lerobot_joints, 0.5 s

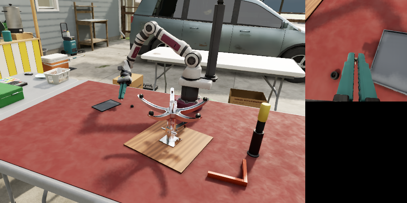R joints 92 54 98 37 76 29, 171 -370 61, 77 19 -61, 2 -96 -28, 6. Camera 1217 218 557, -86 -32 -40, -36 93 3
{"j1.pos": 92.3, "j2.pos": 54.0, "j3.pos": 98.4, "j4.pos": 36.6, "j5.pos": 75.6, "j6.pos": 28.6, "grip.pos": 8}

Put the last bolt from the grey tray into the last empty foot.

{"j1.pos": 94.7, "j2.pos": 63.9, "j3.pos": 87.9, "j4.pos": 25.8, "j5.pos": 96.7, "j6.pos": 3.8, "grip.pos": 0}
